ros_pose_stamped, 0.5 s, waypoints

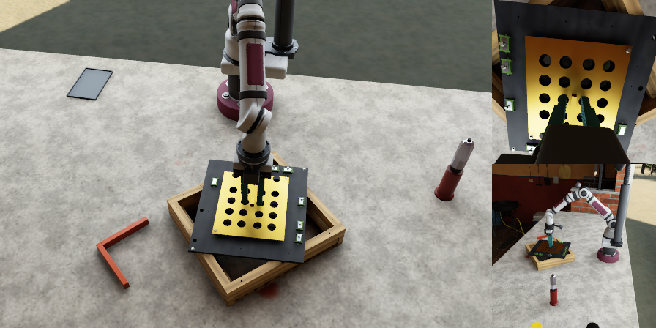R 443 83 96, -1 0 -100, 3 -100 0, 22. Camera 1135 169 966, -67 -10 -73, -15 99 0
pose: {position: {x: 0.4428, y: 0.0829, z: 0.0958}, orientation: {x: 1.000, y: 0.013, z: -0.004, w: 0.001}}
gripper: {position: 0.0216}

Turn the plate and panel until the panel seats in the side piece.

pose: {position: {x: 0.4422, y: 0.0828, z: 0.0901}, orientation: {x: 1.000, y: 0.013, z: -0.003, w: 0.001}}
